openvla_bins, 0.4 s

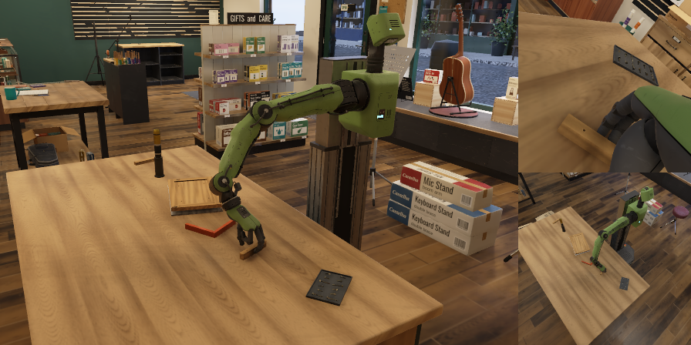R -30 237 1473, 1 93 36, 79 22 -57, 49, tips 15 15 125, 24 79 126, 6 79 126, -10 40 66. Base. Camera 750, 1 -94 -34

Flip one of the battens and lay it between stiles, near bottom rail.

133 129 123 128 128 128 131 128 128 128 128 128 128 128 128 128 128 128 128 128 128 128
